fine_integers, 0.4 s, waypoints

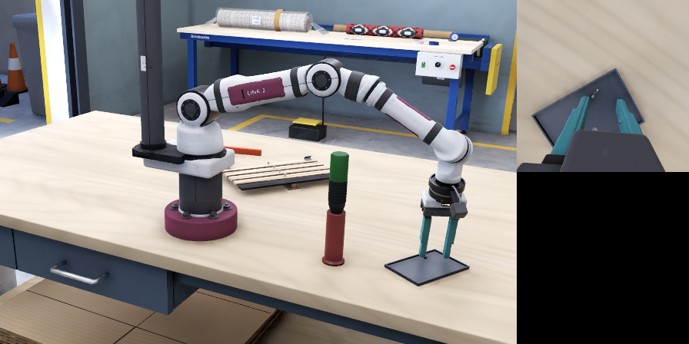R 72 -527 27, 16 7 -98, 41 -91 0, 38. Camera -1171 -719 600, 85 42 -32, 44 -90 2
7209,-52736,2654,-30239,-6403,-2675,3789

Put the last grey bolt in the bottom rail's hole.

7353,-52413,1567,-30180,-6658,-2660,3789
